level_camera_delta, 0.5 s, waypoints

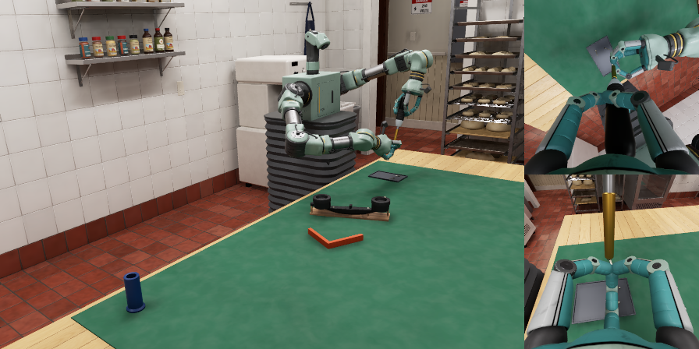R 563 534 2007, 71 34 62, 44 47 -76, 0, tips 0 -7 132, 7 4 132, -6 4 132. L 611 384 2022, -29 95 -14, -55 -28 -78, 29, tips 0 -9 137, -5 -17 142, -41 3 143. Base. Camera 671, -1 30 95, 100 5 0

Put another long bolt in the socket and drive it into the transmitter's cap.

R500499500t500505497i493496495m507496495 L505500505509465506485t500491492i478532472m544498484 B500500500
